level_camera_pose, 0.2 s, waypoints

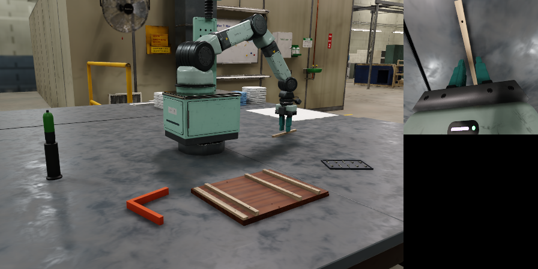R 420 343 1626, 0 100 0, 70 0 -71, 25. Camera 371, 0 22 97, 100 0 0
R605586656500600500570500429025

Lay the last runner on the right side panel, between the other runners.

R605589656500600501570500429025
